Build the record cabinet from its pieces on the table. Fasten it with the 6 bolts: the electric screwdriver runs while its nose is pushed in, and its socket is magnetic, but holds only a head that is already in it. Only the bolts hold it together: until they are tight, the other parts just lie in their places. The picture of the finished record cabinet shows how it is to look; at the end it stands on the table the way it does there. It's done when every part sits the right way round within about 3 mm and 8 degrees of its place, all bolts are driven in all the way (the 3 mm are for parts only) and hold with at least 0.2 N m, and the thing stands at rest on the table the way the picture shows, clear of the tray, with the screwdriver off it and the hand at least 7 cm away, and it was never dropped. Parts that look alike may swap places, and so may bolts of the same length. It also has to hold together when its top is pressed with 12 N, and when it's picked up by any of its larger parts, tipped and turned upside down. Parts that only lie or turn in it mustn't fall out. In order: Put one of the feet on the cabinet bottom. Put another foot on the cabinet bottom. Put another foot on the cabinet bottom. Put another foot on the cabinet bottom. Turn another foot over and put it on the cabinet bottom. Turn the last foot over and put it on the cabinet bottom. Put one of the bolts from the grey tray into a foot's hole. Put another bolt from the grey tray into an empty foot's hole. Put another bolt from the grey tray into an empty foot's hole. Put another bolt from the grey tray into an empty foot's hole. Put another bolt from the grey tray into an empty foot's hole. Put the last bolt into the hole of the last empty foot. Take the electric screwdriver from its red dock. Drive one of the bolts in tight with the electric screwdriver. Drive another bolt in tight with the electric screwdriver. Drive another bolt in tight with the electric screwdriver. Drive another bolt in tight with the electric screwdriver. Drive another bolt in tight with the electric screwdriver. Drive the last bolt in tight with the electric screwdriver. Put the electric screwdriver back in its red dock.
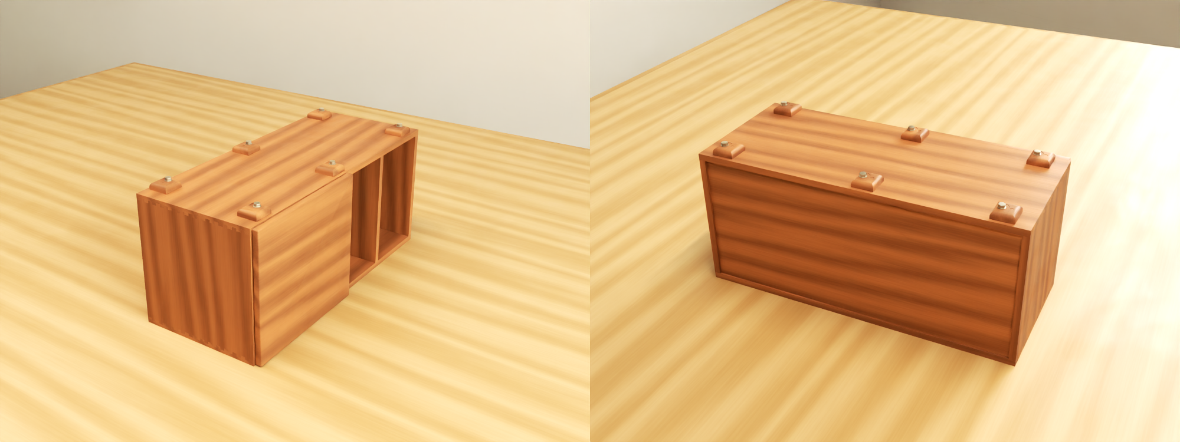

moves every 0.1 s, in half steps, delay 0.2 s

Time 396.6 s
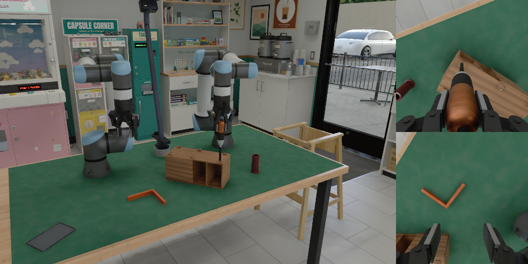C519 R424609565500600500405500532055 L528611595499600500402499480034

L500508500
hold
hold
L500508500
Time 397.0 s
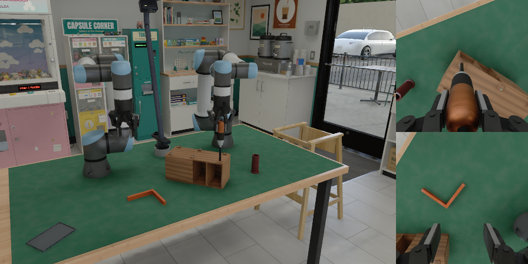C519 R424609565500600500405500532055 L528612595499600500402499480034

hold
hold
L500508500
hold
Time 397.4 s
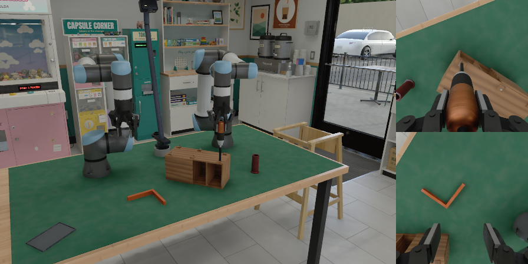C519 R424609565500600500405500532055 L528612595500600500402499480034

L500510500
hold
hold
hold
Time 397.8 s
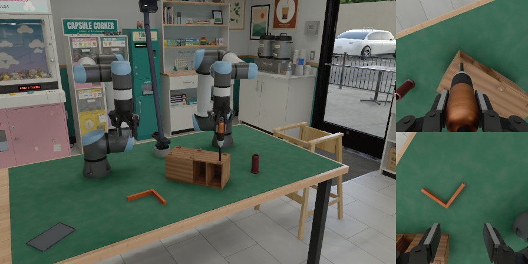C519 R424609565500600500405500532055 L528612595500600500402499480034

hold
hold
hold
L499510498
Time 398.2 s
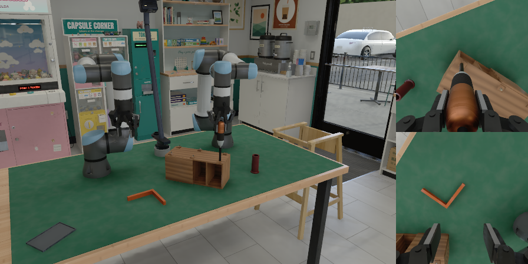C519 R424609565500600500405500532055 L528612595500600500402499480034

hold
hold
hold
hold
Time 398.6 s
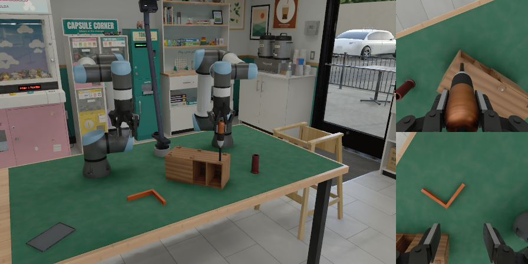C519 R424609565500600500405500532055 L528612595500600500402500480033

hold
L500510500
hold
hold
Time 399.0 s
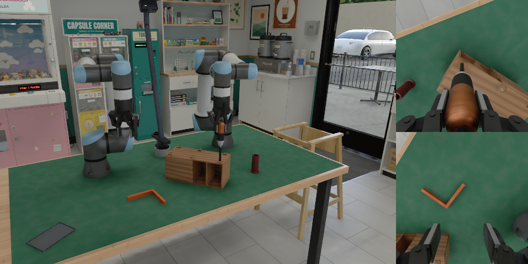C519 R424609565500600500405500532055 L528612595500600500402500480033

hold
hold
hold
hold
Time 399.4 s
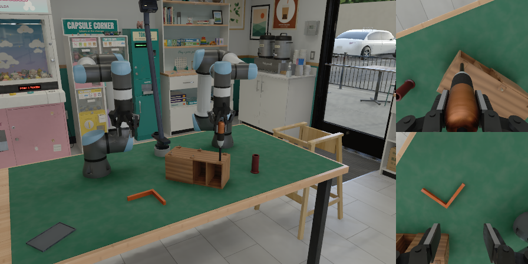C519 R424609565500600500405500532055 L528612595500600500402500480033

hold
hold
hold
hold
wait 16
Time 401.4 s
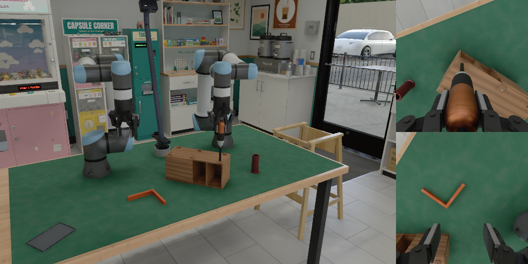C519 R424609565500600500405500532055 L528612595500600500402500480033

hold
hold
hold
hold
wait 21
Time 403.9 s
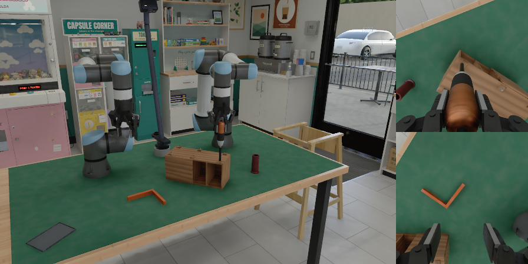C519 R424609565500600500405500532055 L528612595500600500402500480033

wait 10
L499504498498498501500
L499498498498494501500
L499490498498492501500
L500482500
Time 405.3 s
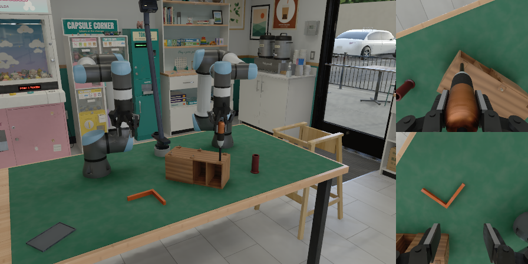C519 R424609565500600500405500532055 L528612595500600500402500479033

L490468503
L477454508500502500500
L455456514
L433462520500502500500
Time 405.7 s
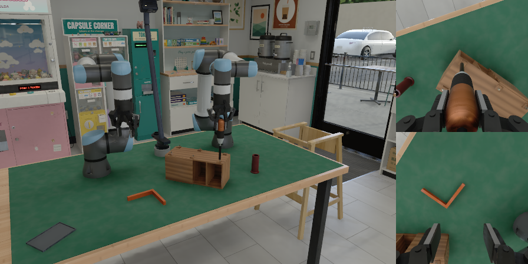C519 R424609565500600500405500532055 L527608596499600499403499476033

L419474523500504500500
L414484526
L418494526501502502500
L428502523
